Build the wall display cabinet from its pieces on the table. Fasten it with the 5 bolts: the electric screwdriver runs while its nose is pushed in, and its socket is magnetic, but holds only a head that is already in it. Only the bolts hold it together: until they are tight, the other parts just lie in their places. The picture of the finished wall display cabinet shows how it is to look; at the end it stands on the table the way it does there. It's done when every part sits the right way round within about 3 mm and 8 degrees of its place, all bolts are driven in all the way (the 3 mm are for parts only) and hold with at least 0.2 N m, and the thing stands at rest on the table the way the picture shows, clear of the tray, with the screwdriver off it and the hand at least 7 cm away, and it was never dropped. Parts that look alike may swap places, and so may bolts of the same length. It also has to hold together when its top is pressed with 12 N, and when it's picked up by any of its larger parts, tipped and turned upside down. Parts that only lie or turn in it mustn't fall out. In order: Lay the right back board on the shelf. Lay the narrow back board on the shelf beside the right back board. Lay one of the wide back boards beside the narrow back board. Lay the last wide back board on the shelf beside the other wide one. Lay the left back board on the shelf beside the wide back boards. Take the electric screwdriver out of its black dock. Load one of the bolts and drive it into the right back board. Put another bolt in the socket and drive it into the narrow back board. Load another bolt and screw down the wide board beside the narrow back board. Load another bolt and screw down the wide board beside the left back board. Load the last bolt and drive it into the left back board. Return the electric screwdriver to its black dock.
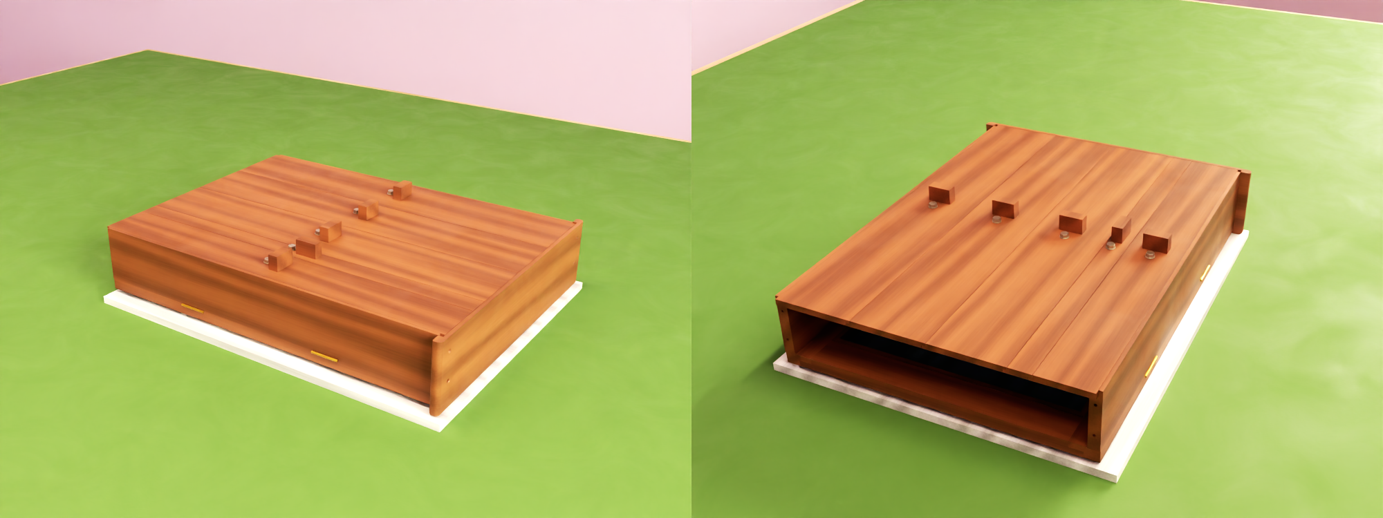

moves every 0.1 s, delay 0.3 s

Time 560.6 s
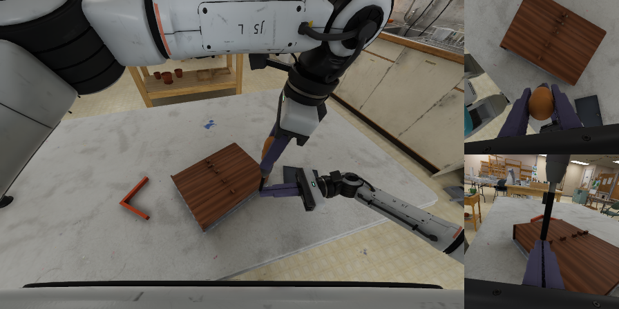C550 R522620308402518500500499600002e621580247 L520576309484599502515500599037e457513298 E500550

L500499503500544500500
L501500504500554500500
L501500504500557500500
L501500503500557500500
L502499502500555500500
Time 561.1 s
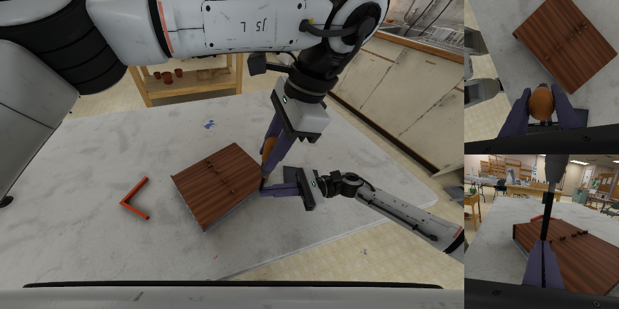C550 R522620308402518500500499600001e621580247 L520576308484599501504500600037e457513298 E500550

L502499502500552500500
L502499501500536500500
L501499501500515500500
hold
hold
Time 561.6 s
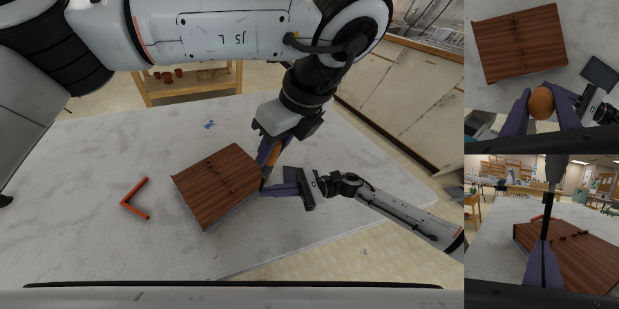C550 R522620308402518500500499600002e621580247 L520577310493599514589499546037e451515299 E500550

hold
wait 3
R500500500500500500509
hold
R499500500
R499499500500500503500
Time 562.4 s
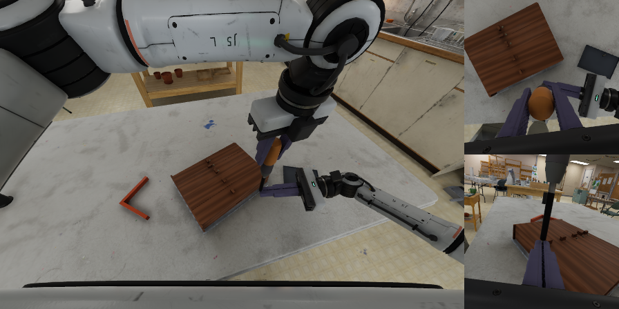C550 R522620308402518500499499600001e621580247 L520577310495599515594499534037e450515300 E500550

R499499500500500506509 L500499499
R499498500500500508500e495508500
R498497500500500509500 Le500497499
R499497500500500509509
R499496500500500507500
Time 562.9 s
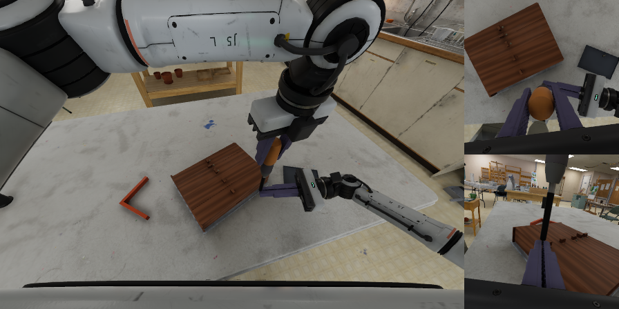C550 R522619308401512500499500600002e620582246 L520576310495599515594499534037e450515300 E500550

R499495500500500505500
R499494500
R500496500500500502500 L500501500
hold
R500499500
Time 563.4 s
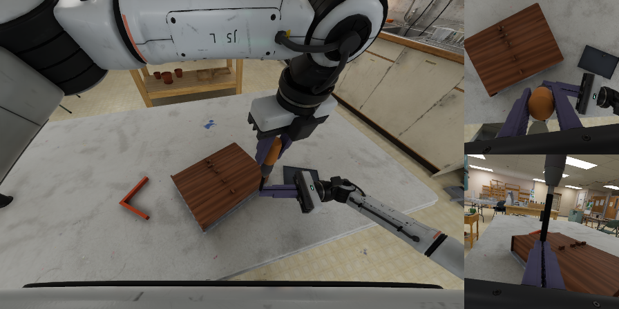C550 R521618308400500500500500600003e616586246 L520576310495599515594499534037e450514299 E500550

R500501500
R499503500
R499503500
hold
hold
